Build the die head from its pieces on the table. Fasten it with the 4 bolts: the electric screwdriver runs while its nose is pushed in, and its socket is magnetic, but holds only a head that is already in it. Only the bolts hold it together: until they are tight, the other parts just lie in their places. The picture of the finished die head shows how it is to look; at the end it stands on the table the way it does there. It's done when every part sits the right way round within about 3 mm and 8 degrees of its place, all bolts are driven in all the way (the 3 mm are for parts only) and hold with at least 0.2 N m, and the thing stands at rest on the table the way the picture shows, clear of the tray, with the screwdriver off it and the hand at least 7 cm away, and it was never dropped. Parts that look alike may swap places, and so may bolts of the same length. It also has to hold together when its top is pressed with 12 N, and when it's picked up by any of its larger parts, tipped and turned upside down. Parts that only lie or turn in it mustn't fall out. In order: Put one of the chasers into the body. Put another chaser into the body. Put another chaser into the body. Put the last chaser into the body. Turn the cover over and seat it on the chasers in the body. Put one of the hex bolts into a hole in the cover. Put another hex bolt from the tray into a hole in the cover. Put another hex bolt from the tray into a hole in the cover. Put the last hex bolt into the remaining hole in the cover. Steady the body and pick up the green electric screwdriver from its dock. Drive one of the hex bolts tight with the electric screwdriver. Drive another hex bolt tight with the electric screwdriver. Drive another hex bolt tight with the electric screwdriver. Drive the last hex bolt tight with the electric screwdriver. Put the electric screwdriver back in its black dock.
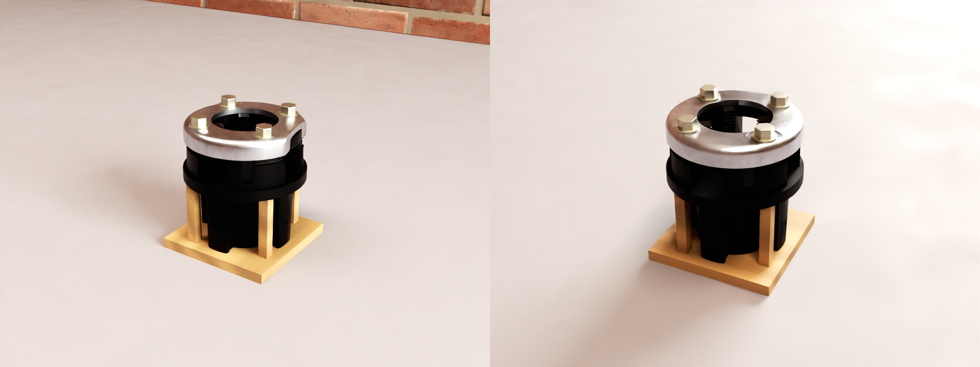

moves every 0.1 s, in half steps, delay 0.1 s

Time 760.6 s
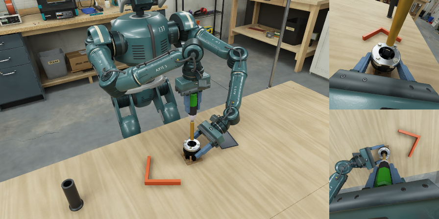C534 R518623430500600500410500456031e449599440 L520673429420545459454500589069e580612516

R481498505
hold
hold
hold
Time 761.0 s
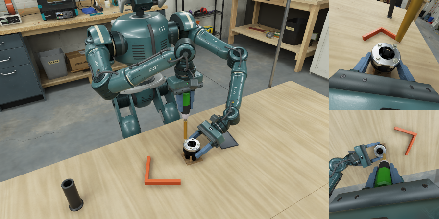C534 R514623431500600500410500456031e446600439 L520673429420545459454500589069e580612516

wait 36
R500502500
R500508500
R497512500
R499512498
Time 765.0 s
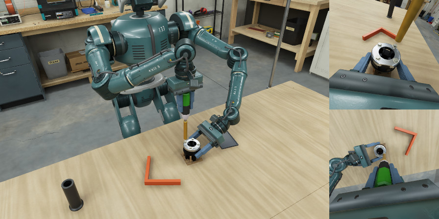C534 R514624431500600500410500456031e446600439 L520673429420545459454500589069e580612516

R500512500
R500510500
R500510500
R500510497
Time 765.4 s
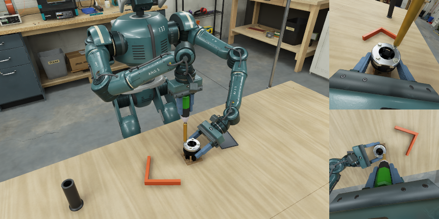C534 R514627431500600500410500456031e445602439 L520673429420545459454500589069e580612516

R500514500
R500516500
R500516500
R499516498
